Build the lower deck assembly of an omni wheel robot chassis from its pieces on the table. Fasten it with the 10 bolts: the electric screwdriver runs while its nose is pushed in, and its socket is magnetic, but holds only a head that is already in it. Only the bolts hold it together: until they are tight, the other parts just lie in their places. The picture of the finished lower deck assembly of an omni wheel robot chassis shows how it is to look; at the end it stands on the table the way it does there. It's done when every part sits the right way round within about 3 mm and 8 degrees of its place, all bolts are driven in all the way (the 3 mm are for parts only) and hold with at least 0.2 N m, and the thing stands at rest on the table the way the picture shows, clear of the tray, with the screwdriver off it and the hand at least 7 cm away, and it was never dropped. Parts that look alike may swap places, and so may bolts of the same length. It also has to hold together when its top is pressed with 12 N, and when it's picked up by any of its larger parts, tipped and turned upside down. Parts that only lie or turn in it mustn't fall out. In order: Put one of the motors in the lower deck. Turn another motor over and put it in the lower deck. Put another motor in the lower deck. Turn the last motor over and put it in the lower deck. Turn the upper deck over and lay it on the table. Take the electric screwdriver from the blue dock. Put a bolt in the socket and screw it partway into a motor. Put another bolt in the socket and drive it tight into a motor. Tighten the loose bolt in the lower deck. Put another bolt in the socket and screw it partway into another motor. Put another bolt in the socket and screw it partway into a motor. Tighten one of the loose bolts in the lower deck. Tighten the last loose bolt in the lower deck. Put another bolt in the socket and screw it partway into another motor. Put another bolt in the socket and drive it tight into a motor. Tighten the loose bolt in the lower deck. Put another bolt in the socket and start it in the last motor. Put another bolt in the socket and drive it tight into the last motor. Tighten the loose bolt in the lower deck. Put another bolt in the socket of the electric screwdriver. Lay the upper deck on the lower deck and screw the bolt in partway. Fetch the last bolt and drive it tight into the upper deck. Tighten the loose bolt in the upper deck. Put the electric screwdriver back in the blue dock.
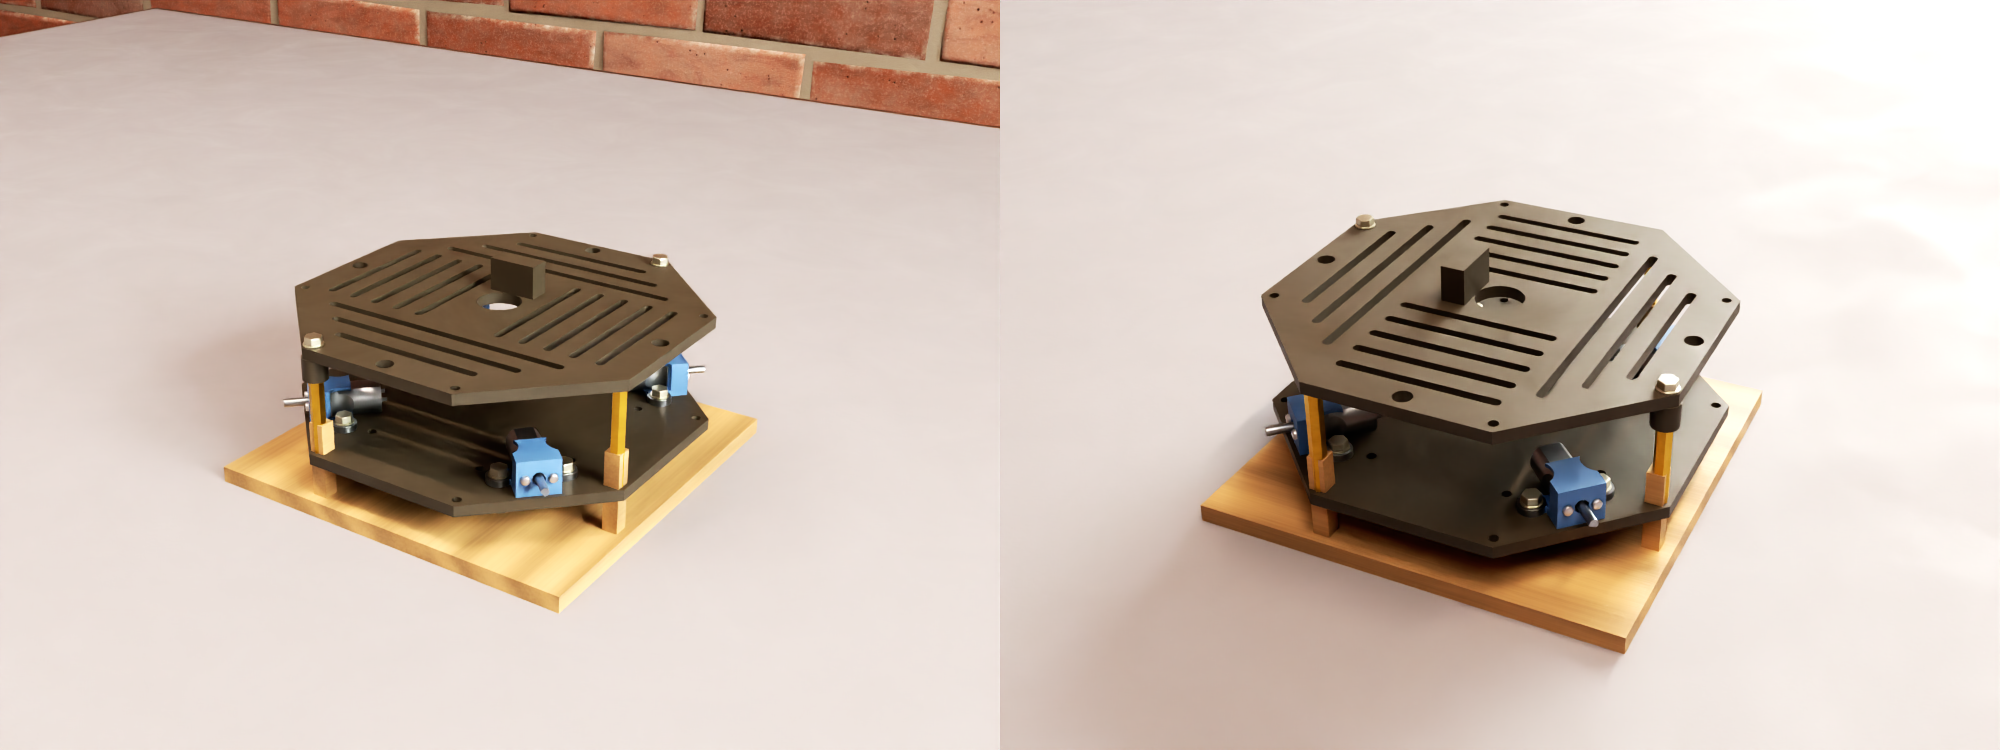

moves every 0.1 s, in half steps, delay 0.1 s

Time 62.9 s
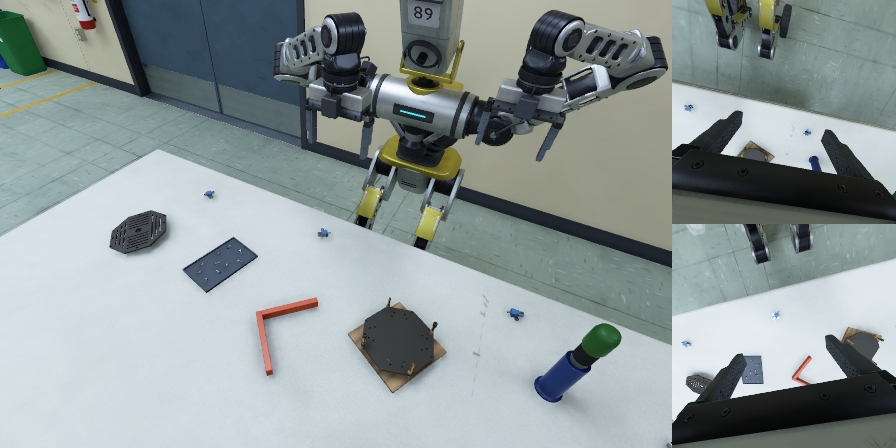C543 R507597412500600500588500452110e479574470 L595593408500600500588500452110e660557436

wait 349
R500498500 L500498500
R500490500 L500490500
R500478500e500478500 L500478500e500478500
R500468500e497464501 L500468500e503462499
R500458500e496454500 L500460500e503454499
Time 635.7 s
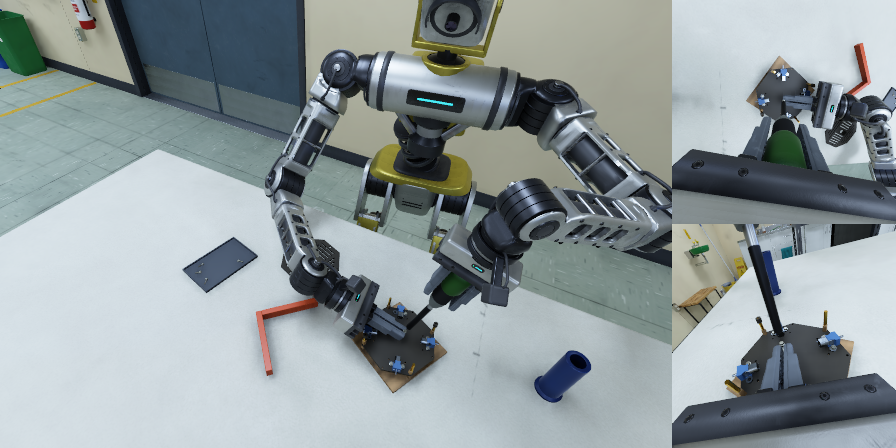C543 R542656339586538465462500407002e476633428 L550620335474596508416473548036e631588352

hold
hold
hold
hold
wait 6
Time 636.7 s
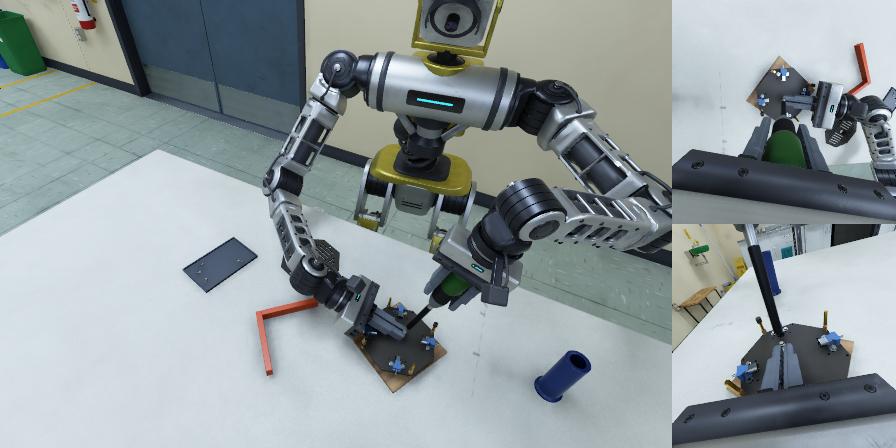C543 R542656339586538465462500407002e475633427 L550620335474596508416473548036e630588351

hold
hold
hold
hold
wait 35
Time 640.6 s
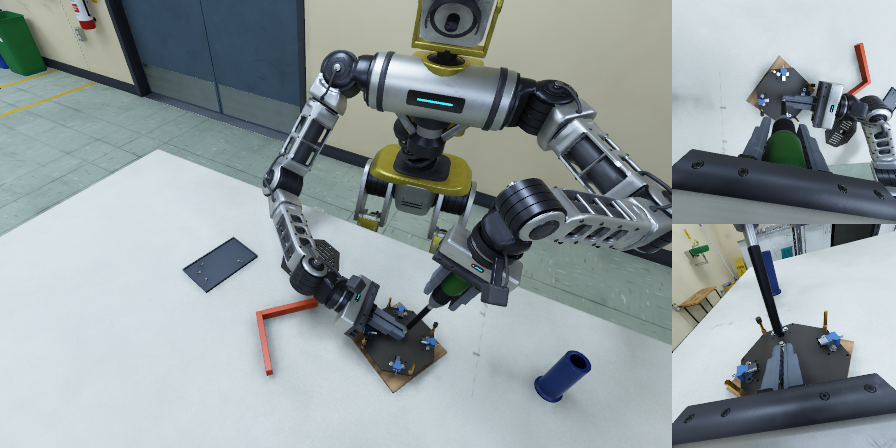C543 R542656339586538465462500407002e475633427 L550620335474596508416473548036e630588351

hold
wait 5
L500502500
L497510501
L497516501
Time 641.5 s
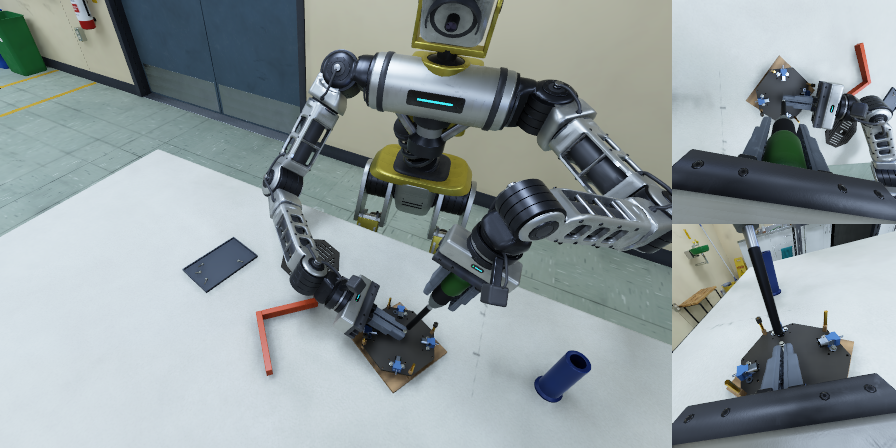C543 R542656339586538465462500407002e475633427 L550621335474596508416473548036e630589352

L497514501
L497508501
L497506501
L497506501
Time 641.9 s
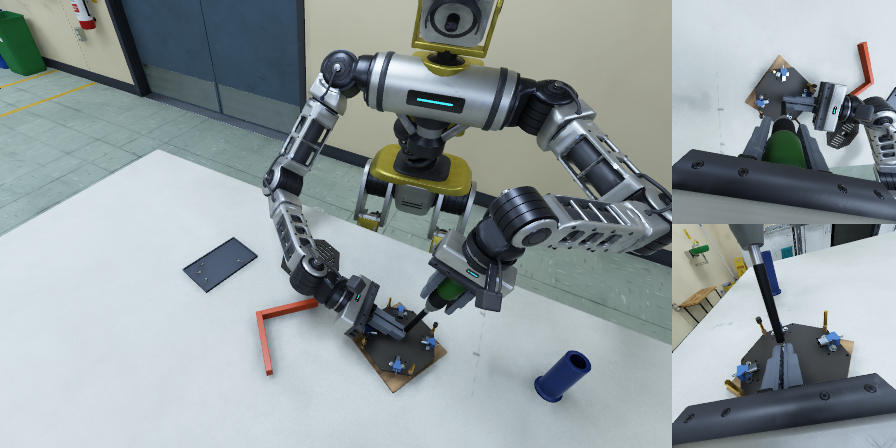C543 R542656339586538465462500407002e475633427 L549624336474596508416473548036e630590352

L497506501
L497508501
L497510501
L497512501
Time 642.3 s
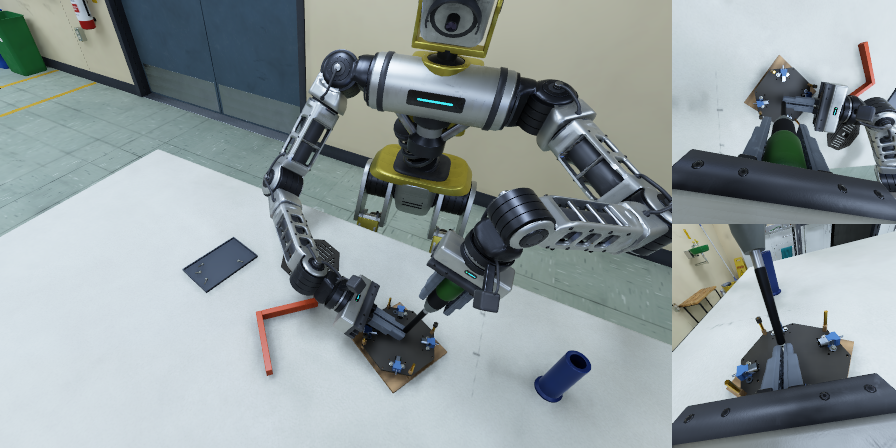C543 R542656339586538465462500407002e475633427 L549625336474596508416474548036e630590352

L496512502
L496512502
hold
L497506501
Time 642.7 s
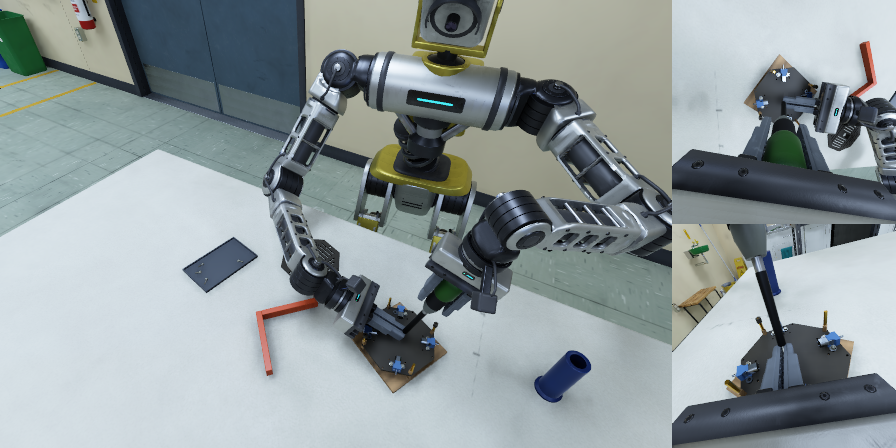C543 R542656339586538465462500407003e475633427 L549626336475596508416474548036e630591352

L500500500
L500496500502500501500
R502506501
hold
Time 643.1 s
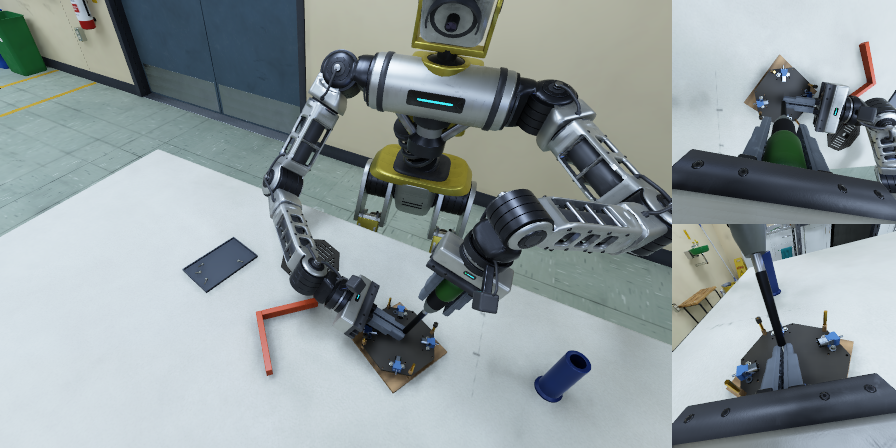C543 R542656339586538465462500407002e475633428 L549625336475596508416474547036e630591352

hold
hold
hold
hold
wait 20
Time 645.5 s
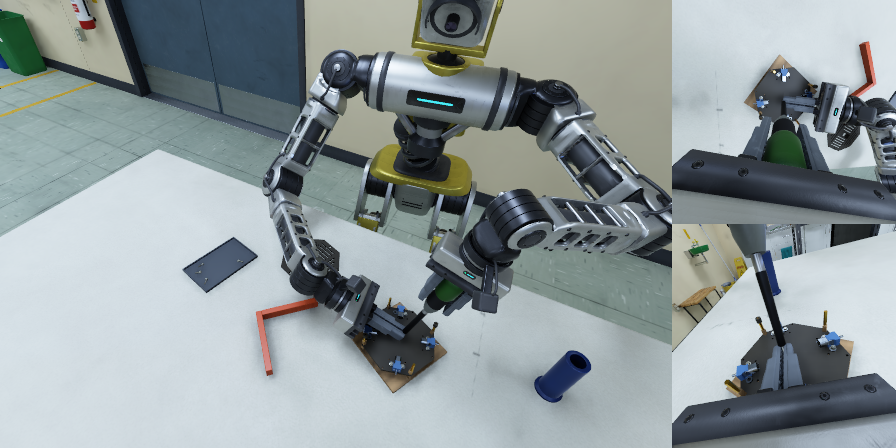C543 R542656339586538465462500407002e475633427 L549625336475596508416474547036e630590352

hold
hold
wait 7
R502506501502500501515
R502506501502500501511
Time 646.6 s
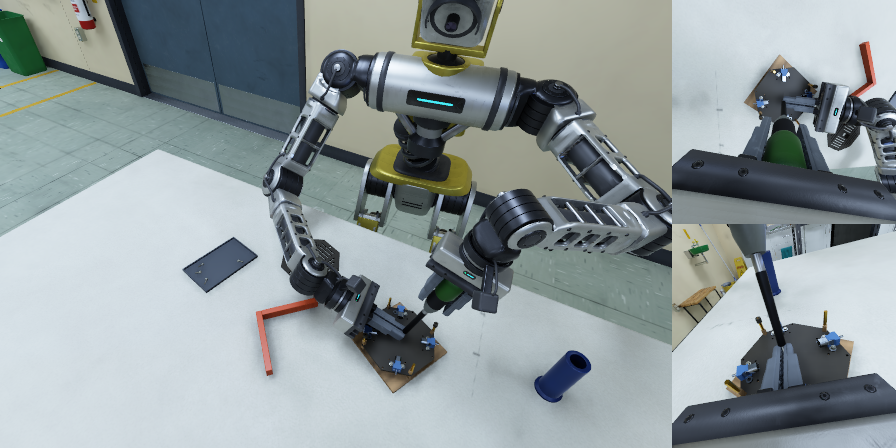C543 R542656339586538465462500407002e475633427 L549625336475596508416474547036e630590352

hold
hold
L501498498
L501496498
L503490499
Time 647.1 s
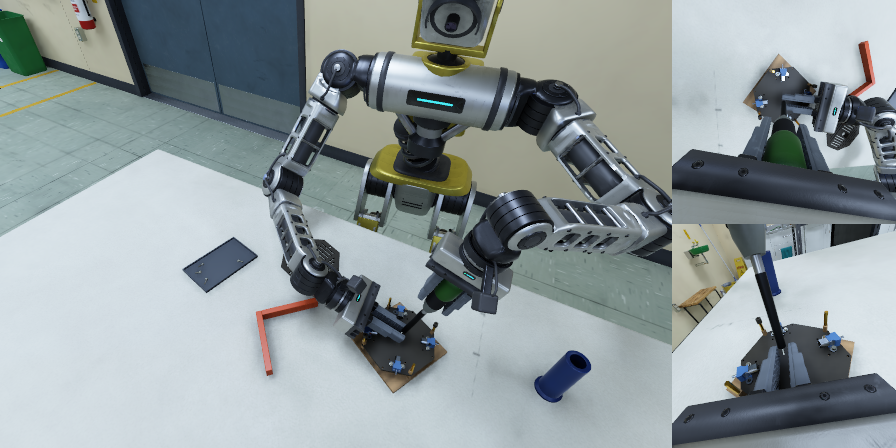C543 R542656339586538465462500407013e475633427 L549625336474596509416473547036e630591352

L502476501498500496500
L498464508496500491500
L481472535493500484500
L466486561492500479500
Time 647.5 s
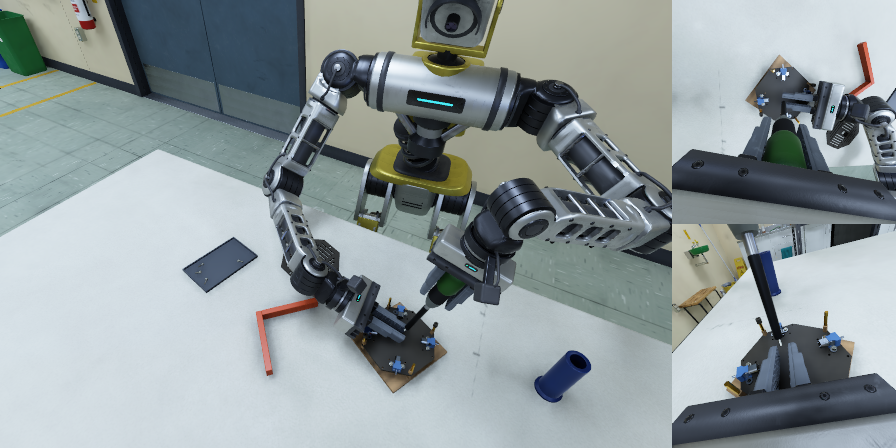C543 R542656339586538465462500407013e475633427 L549621337477597507415477548036e628588351

R497500501 L459502569490500473500
R497494501 L463512562492500474500
R499492502 L475522538494500483500
L491526515497500493500
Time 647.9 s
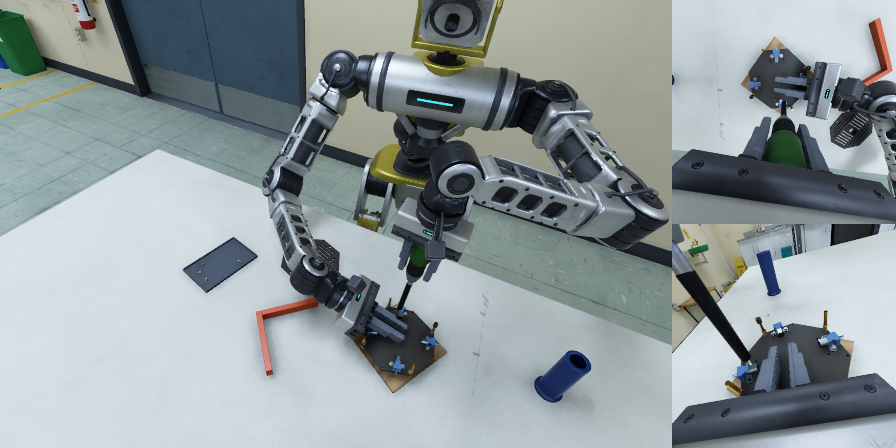C543 R542656339586538465462500407013e474632427 L541620350496600501413496548036e613584349

L498518503
L500506500500500500500
hold
hold
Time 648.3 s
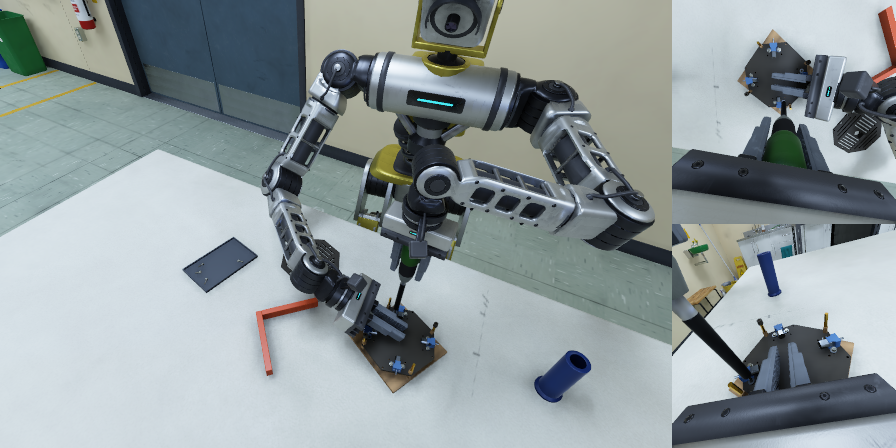C543 R542655339586538465462500407013e474632427 L540624352499600499413499548036e611585350

Re489490496
hold
R498500499
R500500500
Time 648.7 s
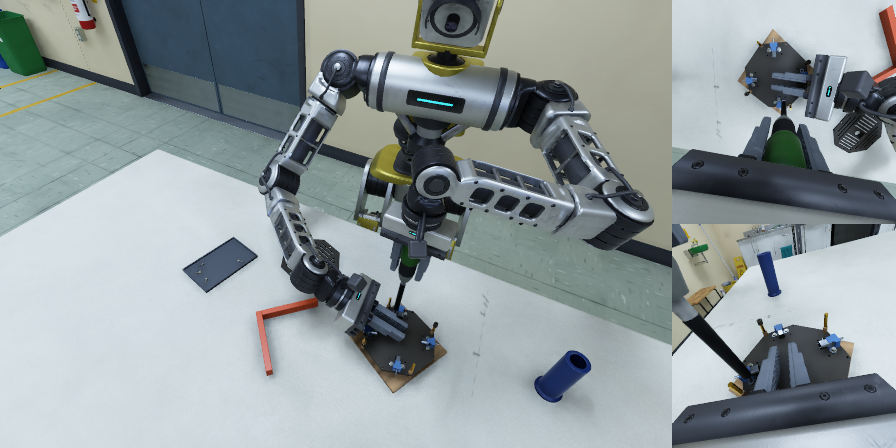C543 R542655339586538465462500407013e473631427 L540624352499600499413500549036e611585350

hold
hold
hold
hold
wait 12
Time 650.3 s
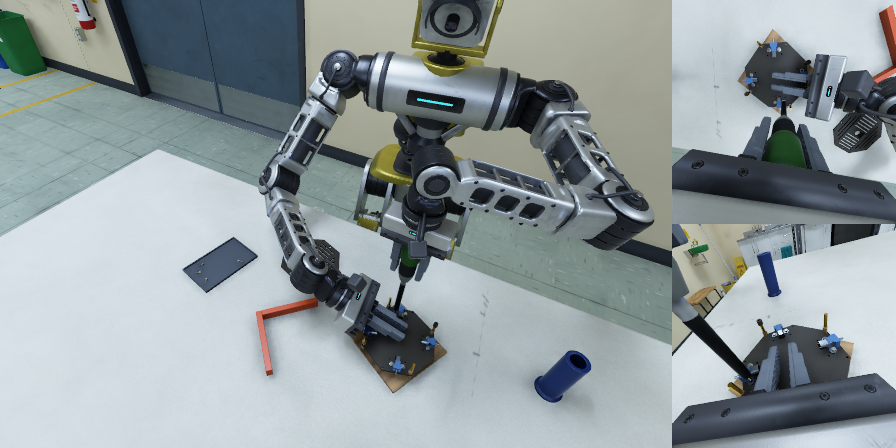C543 R542655339586538465462500407013e473631427 L540624352499600499413500549036e611585350

hold
hold
hold
hold
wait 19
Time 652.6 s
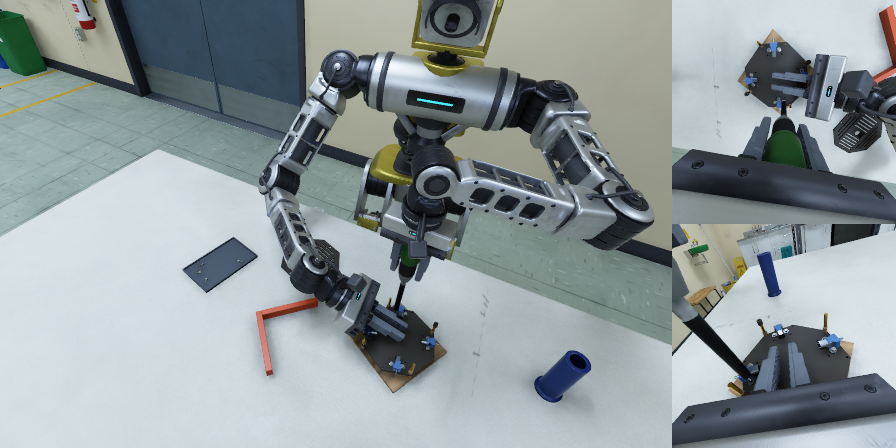C543 R542655339586538465462500407013e473631427 L540624352499600499413500549036e611585350

hold
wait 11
L499502502
L499504502
L499504502
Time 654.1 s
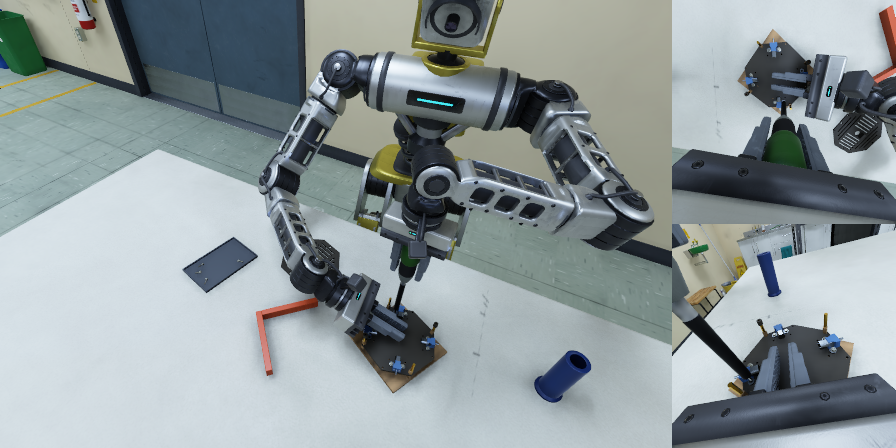C543 R542655339586538465462500407013e473631427 L540625352499600499413500548036e611585350

L500504500
L500504500
L501504498
L501506498
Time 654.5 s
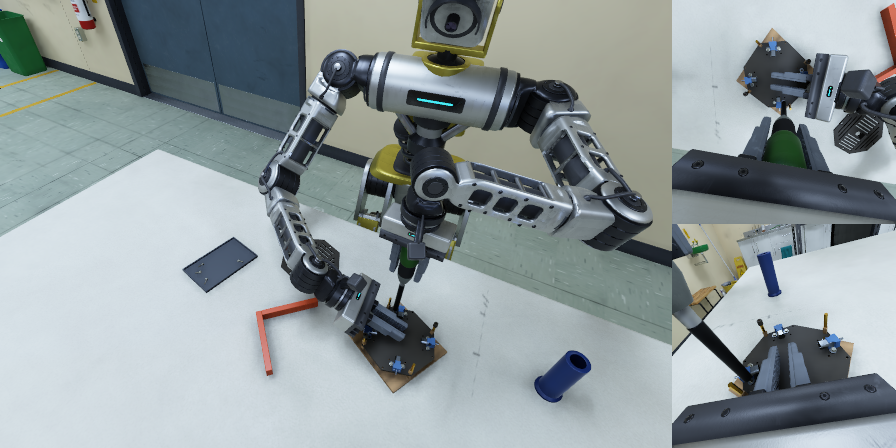C543 R542655339586538465462500407013e473631427 L539626353499600499413500549036e611586350

L500508500
hold
L503508499
hold
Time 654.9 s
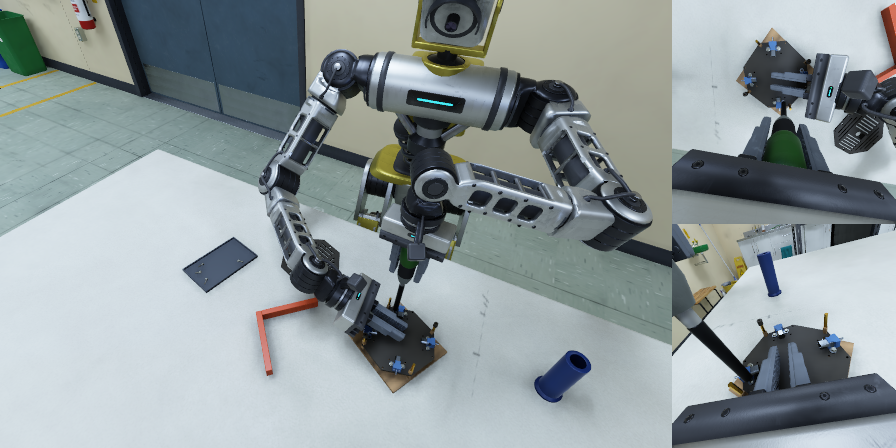C543 R542655339586538465462500407013e473631427 L539626353499600499413500549036e611586350

L501510498
hold
hold
L500500500
